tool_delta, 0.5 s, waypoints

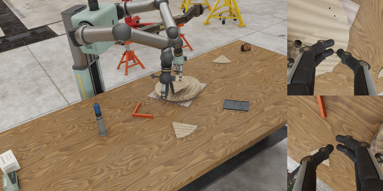R 27 925 1424, -13 94 -31, 35 34 88, 5, tips 0 -12 145, 23 10 147, 0 10 146, -23 98 133. L 154 941 1752, 7 98 17, 34 -18 92, 6, tips 0 13 145, 23 -11 146, 0 -11 146, -23 -100 132. Base. Camera 1801, -6 53 84, 99 11 0

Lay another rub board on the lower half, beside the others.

R500534487499498494501t500500500i500500500m500500500r500515483 L515526504501501496501t500500500i500500500m500500500r500486483 B500500500
